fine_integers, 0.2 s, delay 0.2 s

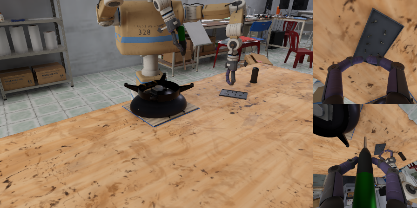R 415 56 286, 22 40 -89, -71 69 13, 26, tips 0 -21 146, 0 21 146. L 420 358 49, 1 0 -100, 97 -25 1, 6, tips 0 12 130, 0 -11 130. Base. Camera 1518 -424 542, -86 26 -43, 30 96 0
41504,5650,28620,-10288,25409,4193,2612,0,-2130,14567,0,2142,14602,41981,35755,4919,24780,19186,118,568,0,1166,12991,0,-1063,13017,0,0,0

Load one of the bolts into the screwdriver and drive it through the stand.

41378,5735,28445,-10092,25470,4281,1129,0,585,13319,0,-1758,12402,41998,35746,4941,24771,19197,121,596,0,1156,12976,0,-1088,13033,3,-18,-1
